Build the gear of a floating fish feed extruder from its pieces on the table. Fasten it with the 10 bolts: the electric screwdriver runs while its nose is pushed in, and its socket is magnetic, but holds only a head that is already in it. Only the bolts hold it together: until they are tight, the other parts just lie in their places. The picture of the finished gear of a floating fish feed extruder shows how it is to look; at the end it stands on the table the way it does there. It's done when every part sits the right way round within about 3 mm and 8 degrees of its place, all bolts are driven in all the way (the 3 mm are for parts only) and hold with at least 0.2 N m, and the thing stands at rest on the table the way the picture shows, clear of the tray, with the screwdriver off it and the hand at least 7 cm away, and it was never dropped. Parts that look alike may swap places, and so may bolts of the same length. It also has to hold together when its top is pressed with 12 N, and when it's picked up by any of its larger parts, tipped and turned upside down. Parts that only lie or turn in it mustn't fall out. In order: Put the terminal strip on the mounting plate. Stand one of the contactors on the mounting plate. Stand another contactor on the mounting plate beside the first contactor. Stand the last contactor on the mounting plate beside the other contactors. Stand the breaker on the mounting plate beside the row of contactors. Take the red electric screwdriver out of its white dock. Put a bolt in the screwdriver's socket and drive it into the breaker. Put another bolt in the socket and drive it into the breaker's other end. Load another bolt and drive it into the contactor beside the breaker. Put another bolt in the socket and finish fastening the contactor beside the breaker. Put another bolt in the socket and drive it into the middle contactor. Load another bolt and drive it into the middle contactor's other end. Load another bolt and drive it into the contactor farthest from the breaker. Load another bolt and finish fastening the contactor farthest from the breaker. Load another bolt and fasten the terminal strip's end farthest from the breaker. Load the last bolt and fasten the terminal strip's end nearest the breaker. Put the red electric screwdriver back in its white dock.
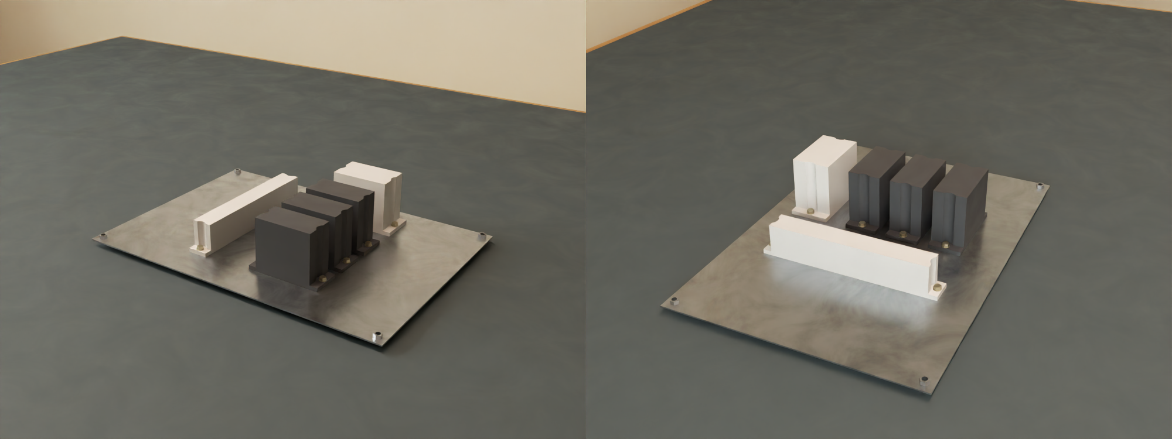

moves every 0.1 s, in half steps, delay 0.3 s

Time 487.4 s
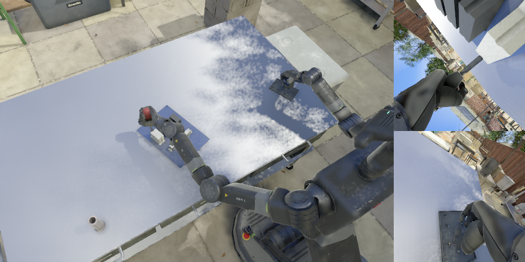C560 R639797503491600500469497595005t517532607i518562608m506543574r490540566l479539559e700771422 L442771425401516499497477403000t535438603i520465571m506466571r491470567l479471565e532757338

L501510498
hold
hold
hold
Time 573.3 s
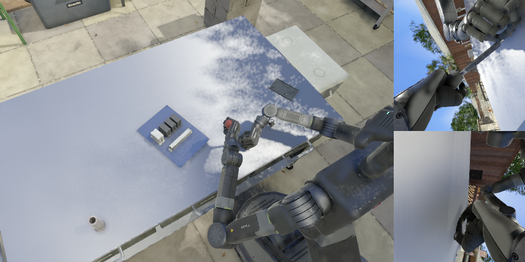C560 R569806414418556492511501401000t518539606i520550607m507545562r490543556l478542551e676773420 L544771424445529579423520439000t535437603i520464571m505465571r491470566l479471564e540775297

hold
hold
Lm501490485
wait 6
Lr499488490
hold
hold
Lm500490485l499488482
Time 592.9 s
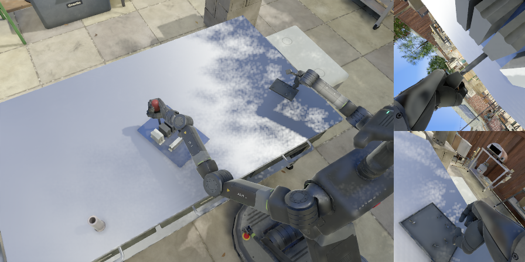C560 R654797504494600505535497593006t518532607i518562608m507544574r490540566l479539559e708763428 L451768434401515499498481402000t535437603i520464571m506465570r491470566l479471564e535758344

hold
L499498497
hold
L498500499m499490486
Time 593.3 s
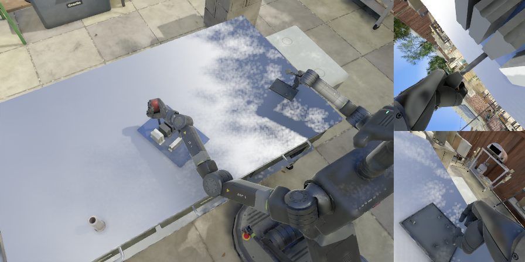C560 R654797504494600505535497593006t518532607i518562608m507544574r490540566l479539559e708763428 L451768434401515499498480402000t535437603i520464571m506465570r491470566l479471564e535758343

L500500500
L504500499
L505500498
L504500495
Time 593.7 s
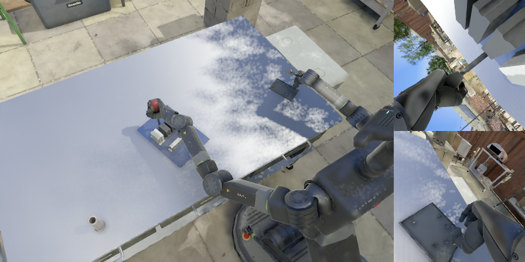C560 R654797504494600505535497593006t518532607i518562608m507544574r490540566l479539559e708763428 L450768434401515499498480402000t535437603i520464571m505465570r491470566l479471564e535758344

L500500494m500490485l498488483
L498500495
L496500499r499488489
L496500501
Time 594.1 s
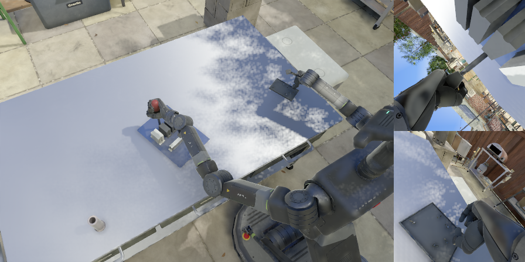C560 R654797504494600505535497593006t518532607i518562608m507544574r490540566l479539559e708763428 L451768434401515499498480402000t535437603i520464571m505465570r491470566l479471564e535758343

L499500502
L504500501m501490485
L507500498l499488483
L508500496
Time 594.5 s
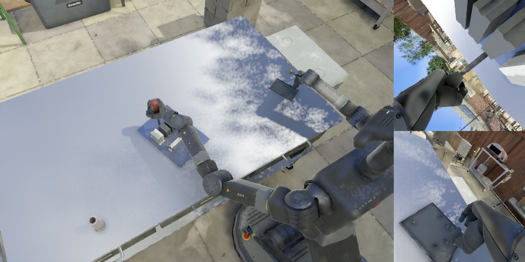C560 R654797504494600505535497593006t518532607i518562608m507544574r490540566l479539559e708763428 L450768434401515499498480402000t535437603i520464571m505465570r491470566l478471564e535758344

L503500492
L499500491i502493485
L496500494r498488490
L495500496
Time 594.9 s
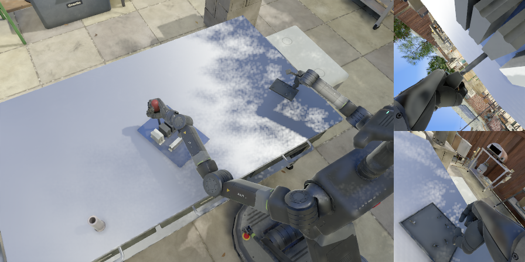C560 R654797504494600505535497593006t518532607i518562608m507544574r490540566l479539559e708763428 L451768434401515499498480402000t535437603i520464571m506465570r491470566l478471564e535758344

L497494501m500490485l499488483
L504494501
L504494499
hold
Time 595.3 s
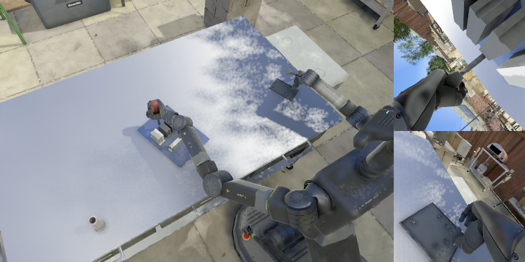C560 R654797504494600505535497593006t518532607i518562608m507544574r490540566l479539559e708763428 L450769433401515499498480402000t535437603i520464571m506465570r491470566l479471564e535758343

hold
Ll500488483
Li501493485
hold
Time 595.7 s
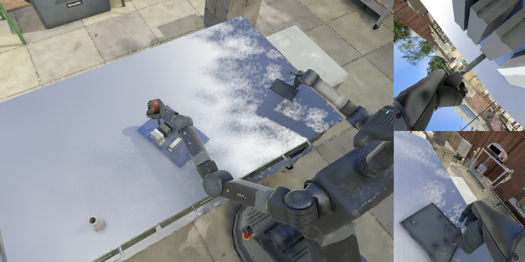C560 R654797504494600505535497593006t518532607i518562608m507544574r490540566l479539559e708763428 L450769434401514499498480402000t535437603i520464571m506465570r491470566l479471564e535758343

Lm499490485l499488483
L501500498
L501506498
L501510498
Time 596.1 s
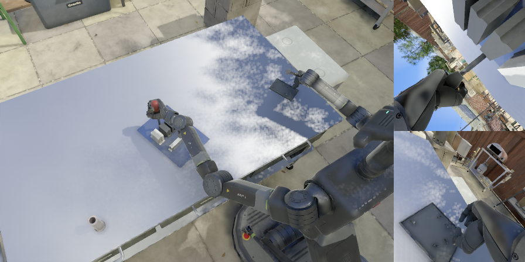C560 R654797504494600505535497593006t518532607i518562608m507544574r490540566l479539559e708763428 L450769434401514499498480402000t535437603i520464571m506465570r491470566l479471564e535758343

L501510498m500490485
L499512497
hold
L499508497
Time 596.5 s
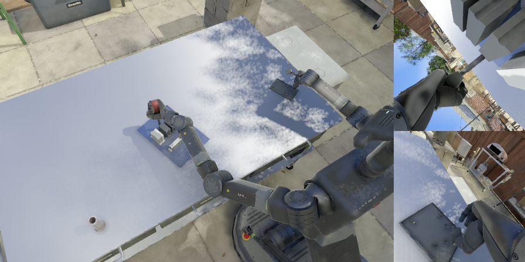C560 R654797504494600506535497593006t518532607i518562608m507544574r490540566l479539559e708763428 L450770434401515499498480402000t535437603i520464571m505465570r491470566l479471564e535759344

L499508497
L499508497
hold
L499508497r499488491
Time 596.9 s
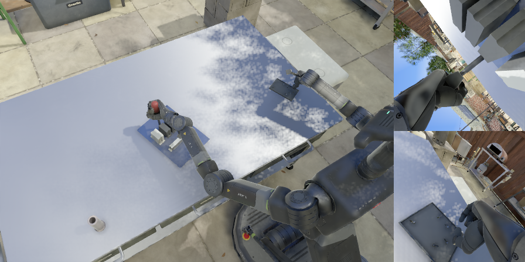C560 R654797504494600505535497593006t518532607i518562608m507544574r490540566l479539559e708763428 L450771434401515499497480402000t535437603i520464571m505465570r491470566l479471564e535758344

hold
hold
Lm501490485
L501508496
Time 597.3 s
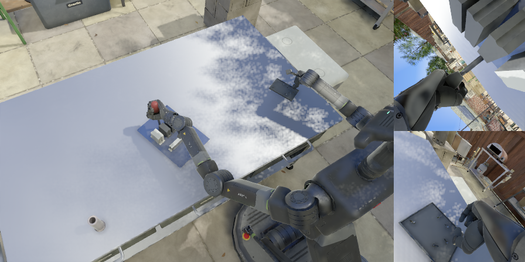C560 R654797504494600505535497593006t518532607i518562608m507544574r490540566l479539559e708763428 L450771434401516500497480402000t535437603i520464571m505465570r491470566l479471564e535758344

hold
hold
Ll499489483
hold
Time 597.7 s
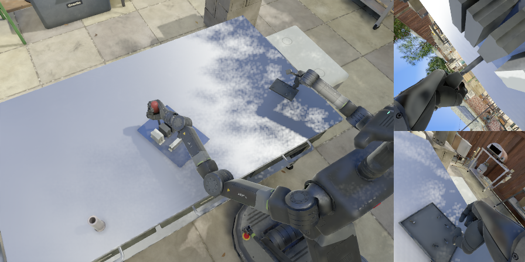C560 R654797504494600505535497593006t518532607i518562608m507544574r490540566l479539559e708763428 L450771434401516500497480402000t535437603i520464571m506465570r491470566l479471564e535758344

hold
Lm500490485
hold
L499508496
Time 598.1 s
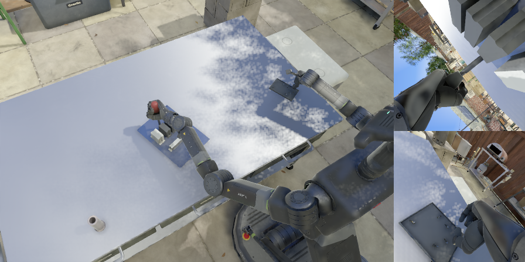C560 R654797504494600505535497593006t518532607i518562608m507544574r490540566l479539559e708763428 L450771434401516500497480402000t535437603i520464571m506465570r491470566l479471564e535758344

Lr499488490
hold
L499508497i501493484
hold
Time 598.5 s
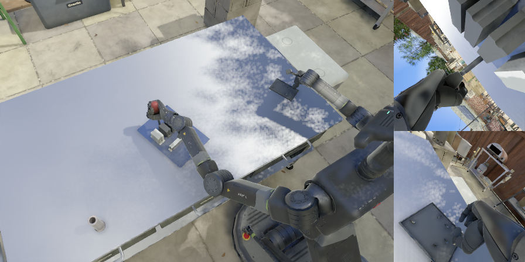C560 R654797504494600505535497593006t518532607i518562608m507544574r490540566l479539559e708763428 L450771434401516500497480402000t535437603i520464571m506465570r491470566l479471564e535758344

L501508496
L501508496
hold
hold
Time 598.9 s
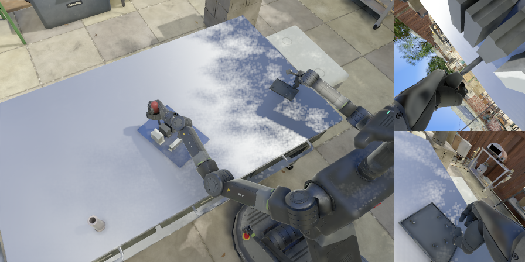C560 R654797504494600505535497593006t518532607i518562608m507544574r490540566l479539559e708763428 L450771434401516500497480402000t535437603i520464571m506466570r491470566l478471564e535758344

hold
hold
L499510496
hold
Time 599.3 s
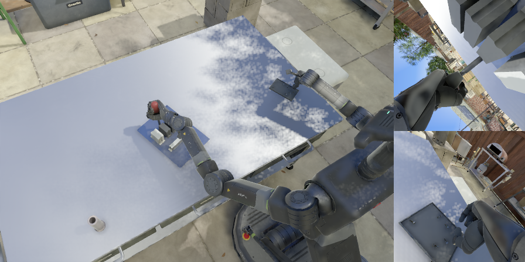C560 R654797504494600505535497593006t518532607i518562608m507544574r490540566l479539559e708763428 L450771434401516500497480402000t535437603i520464571m506466570r491470566l478471564e535758344

hold
hold
hold
Li501492485
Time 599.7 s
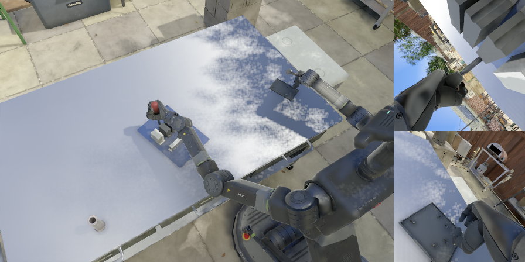C560 R654797504494600505535497593006t518532607i518562608m507544574r490540566l479539559e708763428 L450772434401516500497480402000t535437603i520464571m506466570r491470565l478471564e535758344

hold
hold
Lr498488491
L501510496m499490486
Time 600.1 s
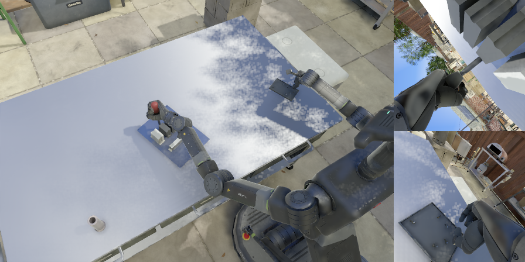C560 R654797504494600505535497593006t518532607i518562608m507544574r490540566l479539559e708763428 L450772434401516500497480402000t535437603i520464571m506466570r491470565l478471564e536758344

Ll499489482
hold
hold
hold
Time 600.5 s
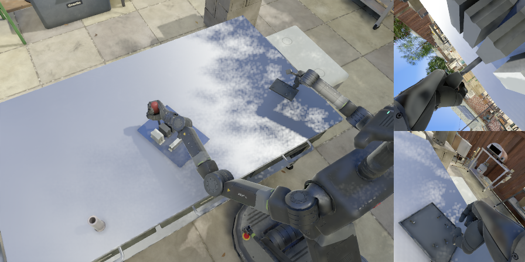C560 R654797504494600505535497593006t518532607i518562608m507544574r490540566l479539559e708763428 L450772434401516500497480402000t535437603i520464571m505465570r491470566l478471564e536758344

Lm500490486
hold
hold
hold
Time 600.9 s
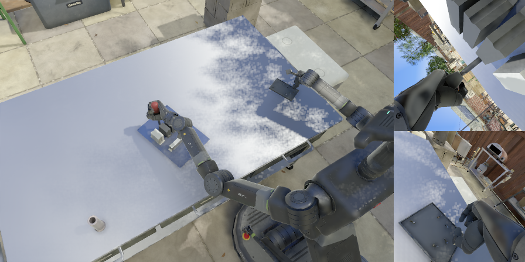C560 R654797504494600505535497593006t518532607i518562608m507544574r490540566l479539559e708763428 L450772434401516500497480402000t535437603i520464571m505465570r491470566l478471564e536758344

Lm501490486l500488482
hold
hold
Lr499489490
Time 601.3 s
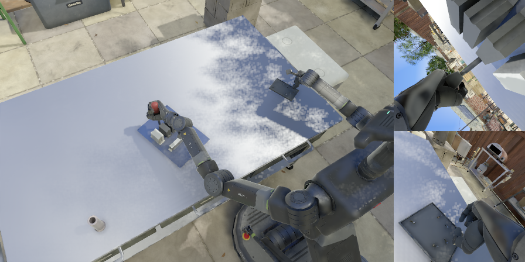C560 R654797504494600505535497593006t518532607i518562608m507544574r490540566l479539559e708763428 L450772434401516499498480402000t535437603i520464571m505465570r491470566l478471564e536758344

L499510497
hold
hold
hold
L499508496m500490486
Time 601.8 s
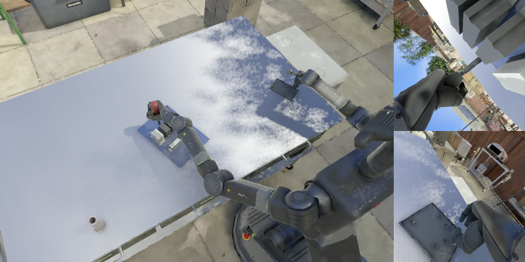C560 R654797504494600505535497593006t518532607i518562608m507544574r490540566l479539559e708763428 L450772434401516500497480402000t535437603i520464571m506466570r491470565l479471564e536758344

hold
hold
hold
hold
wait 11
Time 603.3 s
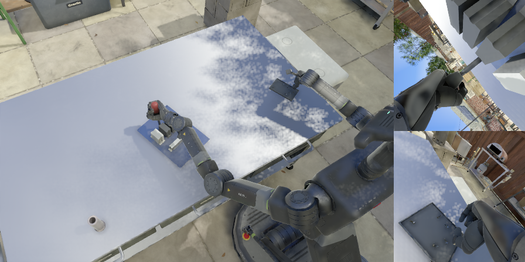C560 R654797504494600505535497593006t518532607i518562608m507544574r490540566l479539559e708763428 L450772434401516500497480402000t535437603i520464571m506466570r491470565l479471564e536758344

hold
hold
hold
Lm499490486
hold
hold
hold
Lm500490486
Lr499488491
hold
hold
Li502493485
hold
hold
Lm501490486
hold
hold
Lr498489490l499489482
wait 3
Li501492485m500490486
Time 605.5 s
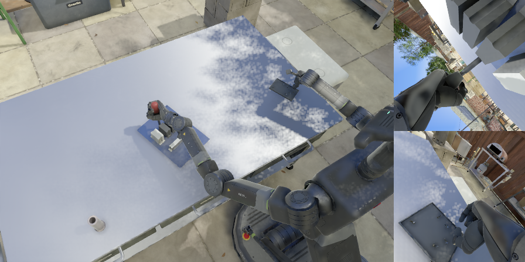C560 R654797504494600505535497593006t518532607i518562608m507544574r490540566l479539559e708763428 L450772434401516500497480402000t535437603i520464571m506466570r491470566l479471564e536758344

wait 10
Ll500488482
Lr499488490
hold
hold
hold
Lm499490486
hold
hold
hold
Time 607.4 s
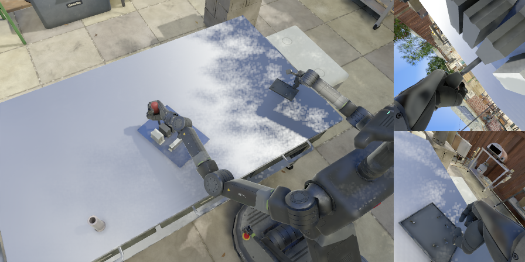C560 R654797504494600505535497593006t518532607i518562608m507544574r490540566l479539559e708763428 L450772434401516500497480402000t535437603i520464571m506466570r491470565l479471564e536758344

hold
Lm500490486
hold
hold
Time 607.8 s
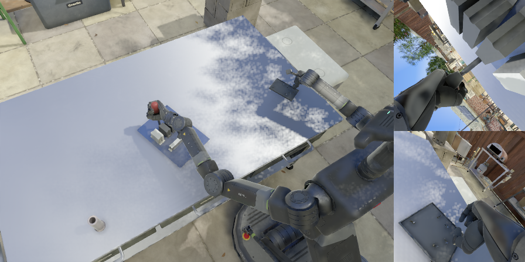C560 R654797504494600505535497593006t518532607i518562608m507544574r490540566l479539559e708763428 L450772434401516500497480402000t535437603i520464571m505466570r491470565l479471564e536758344

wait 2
R499500497 L501506496l499489482
R493512502500502500500 L501494498499500502500m501490486
R485526507500506500500 L498478499500500500500
R480536510500508500500 L494462504
R481536506502506501500 L491442507502500501500
R489532502502504501500 L491422507
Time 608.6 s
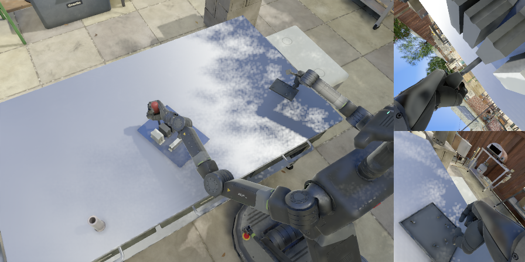C560 R654798505494600505536497593006t518532607i518562608m507544574r490540566l479539559e707764428 L450772434401516500497480402000t535437603i520464571m505466570r491470565l478471564e535758344

R496528499 L494422504
R498520499 L497426503
R500512500 L496442501m500490486
L498464499
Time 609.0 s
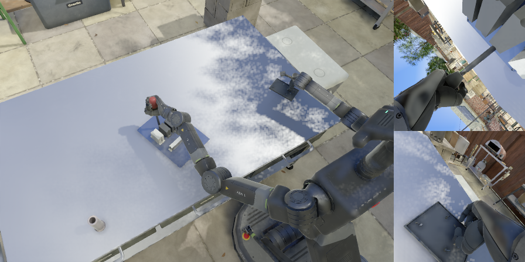C560 R650805507494600506540497592006t518532607i518562608m507544574r490540566l479539559e702766427 L448763435401516500497480402000t535437603i520464571m506465570r491470565l479471564e533754345

L500484500
hold
Ri500501502
Lm499490486
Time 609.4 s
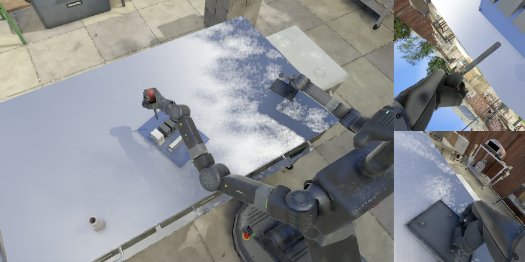C560 R649807507494600506540496592005t518532607i518561607m507544574r490540566l479539559e701766427 L447752436401516500497480402000t535437603i520464571m506465570r491470565l479471564e531749347

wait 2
Ri499502502
hold
Lr498489490l500488482
hold
Li501492485
Rt500501500i500500501 Lm500490486
Rt500505500i501496501
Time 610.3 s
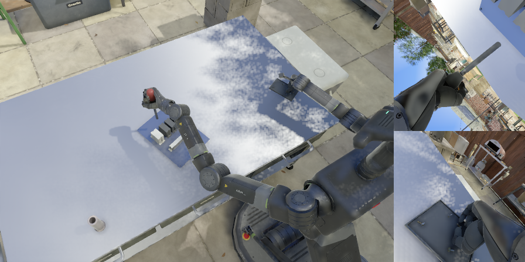C560 R649807507494600507540496592005t518532607i518561608m507544574r490540566l479539559e701766427 L447752436401516500497480402000t535437603i520464571m505465570r491470565l479471564e531749347

Ri501495500
Ri500495500
R501502496t500502500i500495500
hold
Rt500502499i501496500 Ll499488482
Rt500503500
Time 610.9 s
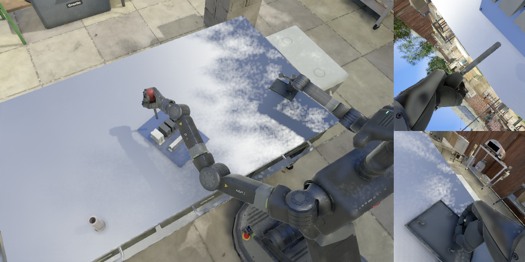C560 R649808507494600507540496592000t518537607i519555607m507544574r490540566l479539559e701766427 L447752436401516500497480402000t535437603i520464571m505465570r491470565l479471564e531749347

Rt500504500i500498500
Rt500504500 Lm501490486
R503504499t500501498i500498498
Rt500503497i501495497m500500497r500500498l500501498
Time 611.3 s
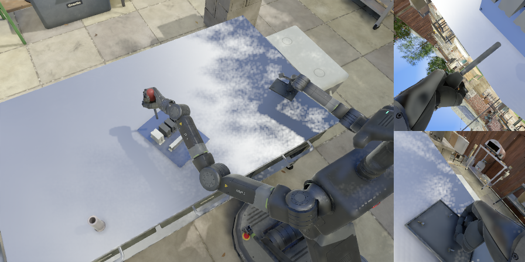C560 R649807507494600507540496592000t518539607i520552608m507544574r490540566l479539559e701766427 L447751436401516500497480402000t535437603i520464571m505465570r491470565l479471564e531749347

Ri501495497r500500497l501500497
R503502497m500500497r500500497l501500497
Rm500500497r500500497l501500498
Rm500500497r500500497l500500498 Lm500490486
